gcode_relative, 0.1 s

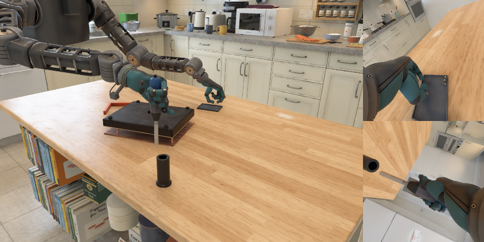R 809 -465 260, 60 -74 -31, 77 64 -4, 0, tips 64 97 79, 21 37 81, 5 31 66, -11 34 68. L 707 295 18, 9 -11 -99, -82 -57 -1, 3, tips 17 -34 106, 18 -60 108, 6 -43 74, -10 -40 66. Base. Camera 1170 -1088 521, -40 84 -38, 90 43 -1

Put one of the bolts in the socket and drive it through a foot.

T2 G91 G1 X1.4 Y-0.3 Z-1.8 A0.0 B-0.2 C0.0 S2.0
